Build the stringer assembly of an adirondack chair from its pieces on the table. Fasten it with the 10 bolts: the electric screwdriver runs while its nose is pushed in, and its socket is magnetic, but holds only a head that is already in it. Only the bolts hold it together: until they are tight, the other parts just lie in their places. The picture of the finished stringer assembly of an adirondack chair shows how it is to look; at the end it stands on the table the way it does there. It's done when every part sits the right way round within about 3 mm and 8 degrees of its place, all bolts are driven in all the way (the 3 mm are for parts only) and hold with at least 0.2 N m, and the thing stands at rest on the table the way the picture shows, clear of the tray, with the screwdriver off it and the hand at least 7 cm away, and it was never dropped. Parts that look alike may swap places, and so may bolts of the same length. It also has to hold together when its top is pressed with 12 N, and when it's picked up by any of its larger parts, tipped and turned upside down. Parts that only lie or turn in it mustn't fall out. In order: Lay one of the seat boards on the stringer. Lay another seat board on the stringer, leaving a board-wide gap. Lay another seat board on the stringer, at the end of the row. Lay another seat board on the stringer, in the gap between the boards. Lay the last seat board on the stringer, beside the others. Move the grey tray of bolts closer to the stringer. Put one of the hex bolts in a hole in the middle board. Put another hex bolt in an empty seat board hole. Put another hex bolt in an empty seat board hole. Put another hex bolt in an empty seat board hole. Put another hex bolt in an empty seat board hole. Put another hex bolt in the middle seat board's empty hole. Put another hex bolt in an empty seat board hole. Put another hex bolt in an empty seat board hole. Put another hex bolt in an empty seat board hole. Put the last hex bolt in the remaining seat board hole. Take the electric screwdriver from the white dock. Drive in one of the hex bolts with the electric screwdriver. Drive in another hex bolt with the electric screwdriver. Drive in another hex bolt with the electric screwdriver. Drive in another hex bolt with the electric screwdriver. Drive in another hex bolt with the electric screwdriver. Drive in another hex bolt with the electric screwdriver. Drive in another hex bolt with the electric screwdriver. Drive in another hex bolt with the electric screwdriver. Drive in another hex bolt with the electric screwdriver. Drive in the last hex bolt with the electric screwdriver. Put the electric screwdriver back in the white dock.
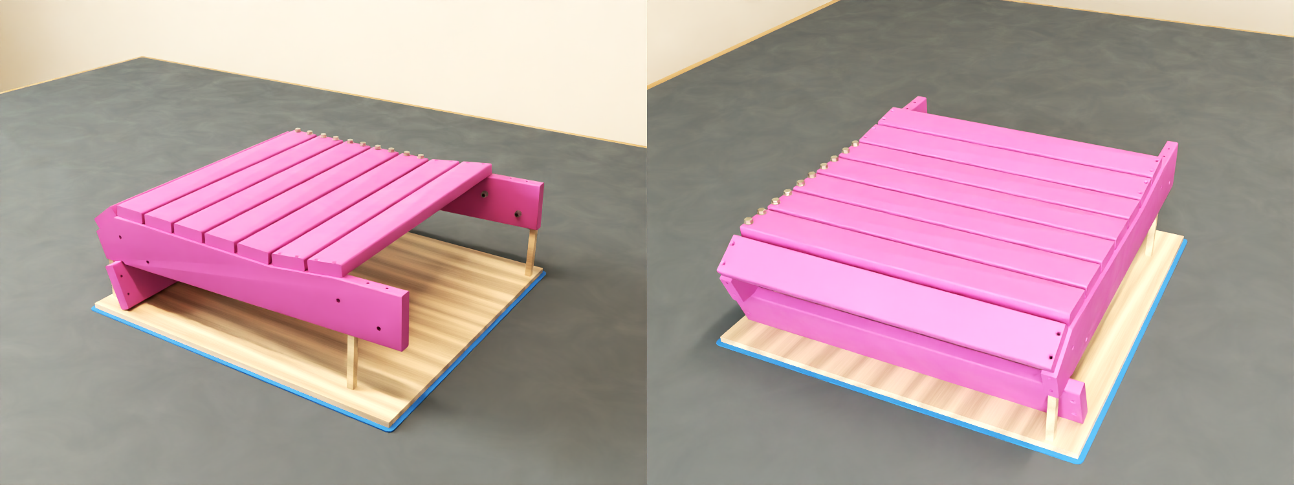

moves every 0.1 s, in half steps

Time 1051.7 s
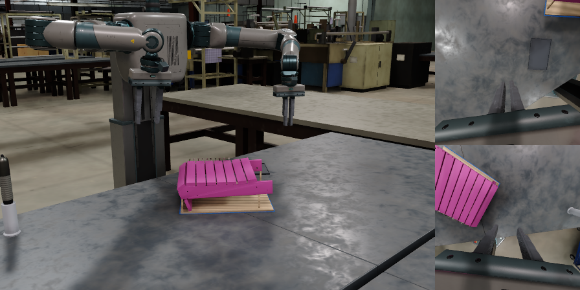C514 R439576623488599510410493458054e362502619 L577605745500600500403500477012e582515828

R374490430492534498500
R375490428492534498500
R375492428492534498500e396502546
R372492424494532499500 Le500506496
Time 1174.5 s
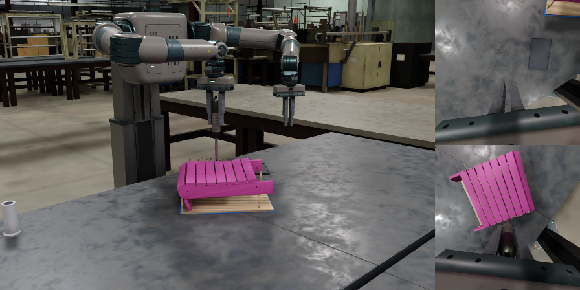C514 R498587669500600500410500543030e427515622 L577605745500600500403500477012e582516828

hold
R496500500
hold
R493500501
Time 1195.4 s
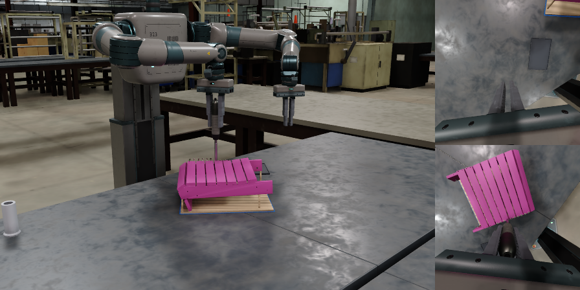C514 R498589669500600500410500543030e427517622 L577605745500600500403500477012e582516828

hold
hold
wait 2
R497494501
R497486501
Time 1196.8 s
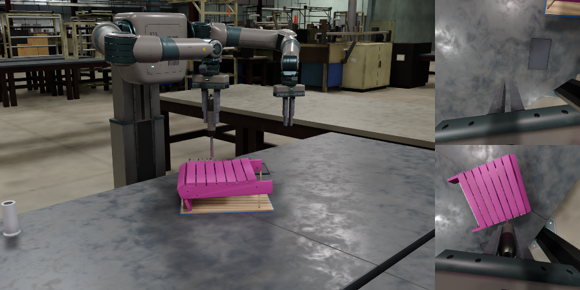C514 R494586668500600500410500543030e423515621 L577605745500600500403500477012e582516828

R493506501
R496508500
hold
hold
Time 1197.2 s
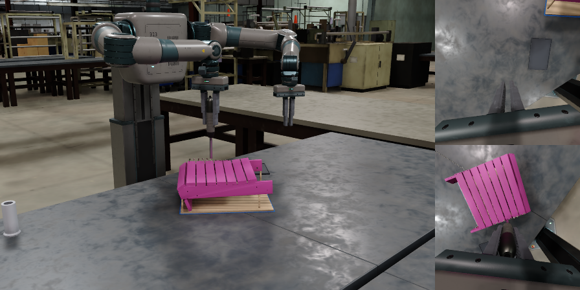C514 R493587668500600500410500543030e423516621 L577605745500600500403500477012e582516828

R498502499
hold
hold
hold
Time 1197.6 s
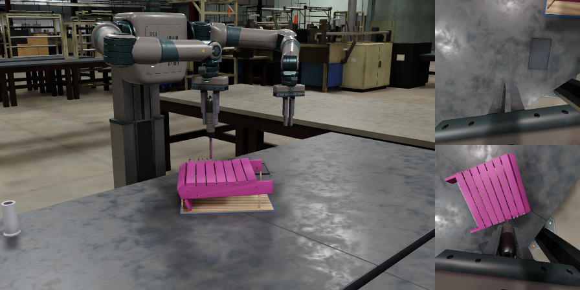C514 R493587668500600500410500543030e423516621 L577605745500600500403500477012e582516828

hold
hold
hold
hold
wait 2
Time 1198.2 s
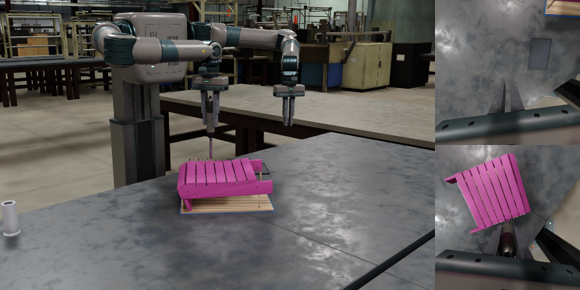C514 R493587668500600500410500543030e423516621 L577605745500600500403500477012e582516828

hold
hold
hold
hold
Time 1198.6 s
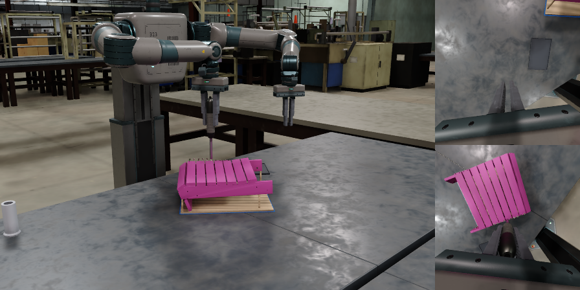C514 R493588668500600500410500543030e423516621 L577605745500600500403500477012e582516828

hold
hold
hold
hold
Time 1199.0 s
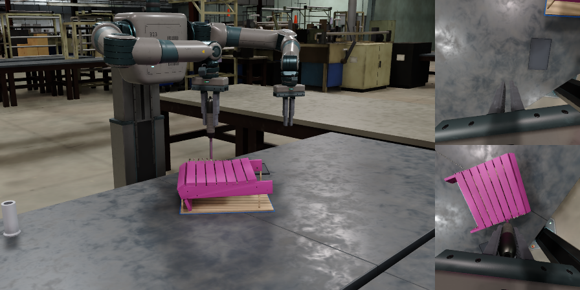C514 R493588668500600500410500543030e423516621 L577605745500600500403500477012e582516828

hold
hold
hold
hold
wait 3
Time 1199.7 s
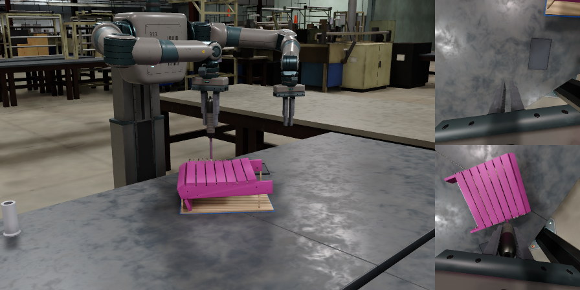C514 R493588668500600500410500543030e423516621 L577605745500600500403500477012e582516828

hold
hold
hold
hold
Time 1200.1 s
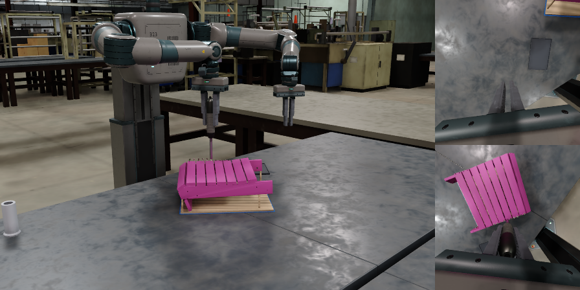C514 R493588668500600500410500543030e423516621 L577605745500600500403500477012e582516828

hold
hold
hold
hold
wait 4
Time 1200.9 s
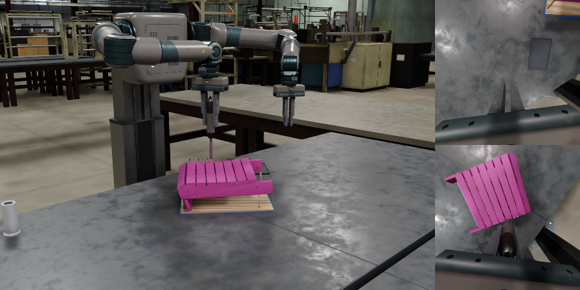C514 R493588668500600500410500543030e423516621 L577605745500600500403500477012e582516828

hold
hold
hold
hold
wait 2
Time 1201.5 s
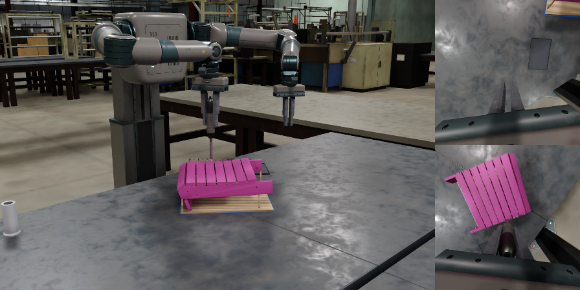C514 R493588668500600500410500543030e423516621 L577605745500600500403500477012e582516828

hold
hold
hold
hold
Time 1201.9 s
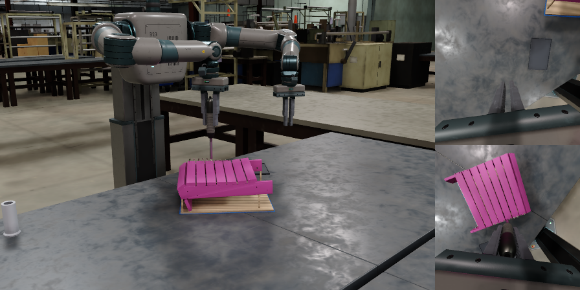C514 R493588668500600500410500543030e423516621 L577605745500600500403500477012e582516828

hold
hold
hold
hold
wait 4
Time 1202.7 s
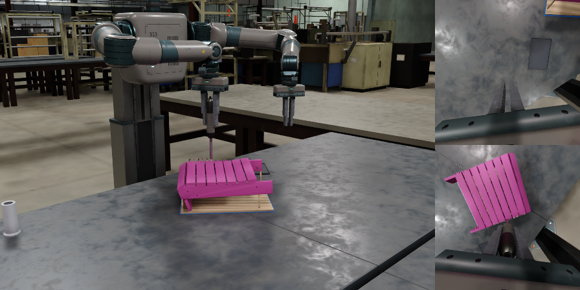C514 R493588668500600500410500543030e423516621 L577605745500600500403500477012e582516828

hold
hold
hold
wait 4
R497496501
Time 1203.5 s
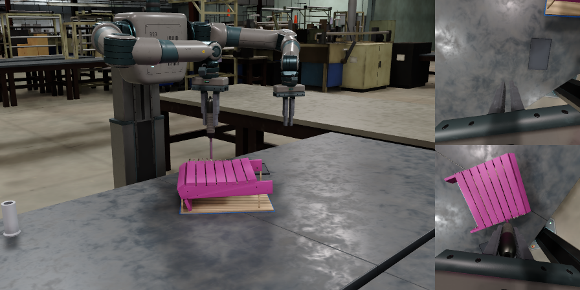C514 R493588668500600500410500543030e423516621 L577605745500600500403500477012e582516828

R497494501
R496494503
hold
R496496503
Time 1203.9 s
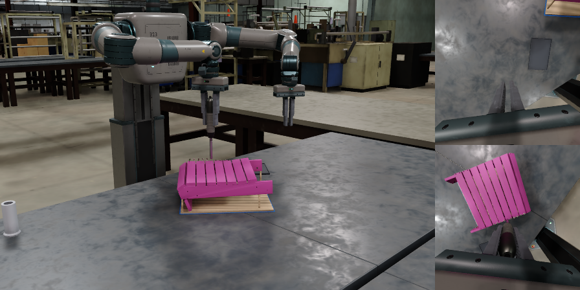C514 R493587669500600500410500543030e423516621 L577605745500600500403500477012e582516828

R496498503
R497498501
hold
R497498501
R498496504
R496496503
